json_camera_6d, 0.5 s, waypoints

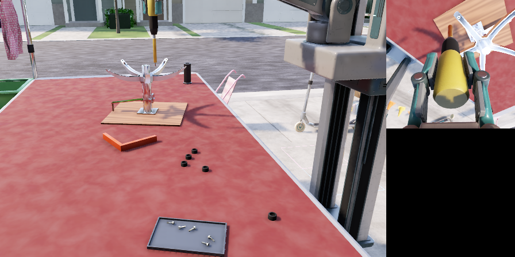R -134 -394 1141, -1 94 35, -86 -18 47, 34. Base. Camera 456, 0 -93 -36
{"arm": {"position": [-0.134, -0.394, 1.141], "rotation": [-0.508, 0.300, -0.808, -0.861, -0.183, 0.474], "gripper": 0.034}, "base": [0.000, 0.000, 0.000]}

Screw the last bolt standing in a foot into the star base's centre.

{"arm": {"position": [-0.203, -0.426, 1.271], "rotation": [-0.669, 0.263, -0.695, -0.743, -0.250, 0.621], "gripper": 0.020}, "base": [0.000, 0.000, 0.000]}
